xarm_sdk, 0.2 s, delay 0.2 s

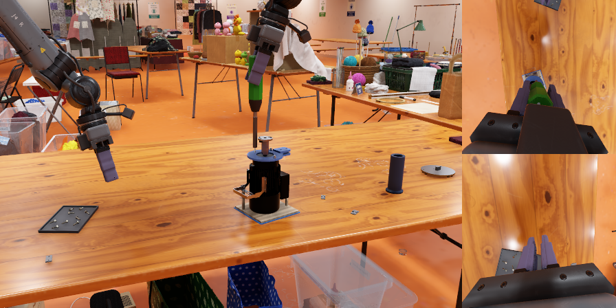R 151 -274 877, 29 14 -95, 95 -16 27, 14. L 299 43 1103, -16 -30 -94, -88 48 0, 37. Base. Camera 1160 -602 1236, -79 53 -29, 56 83 -1
right.set_servo_cartesian([150.6, -274.3, 877.2, 164.0, -10.3, 83.5])
right.set_gripper_position(122)
left.set_servo_cartesian([298.8, 42.6, 1103.0, -179.9, -20.2, -118.7])
left.set_gripper_position(332)
base.move(0.0, 0.0, 0.0)

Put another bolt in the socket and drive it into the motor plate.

right.set_servo_cartesian([130.0, -323.6, 859.5, 170.6, 5.4, 87.1])
left.set_servo_cartesian([298.8, 42.6, 1104.0, -179.9, -20.2, -118.7])
left.set_gripper_position(242)
base.move(0.1, -0.2, 0.0)
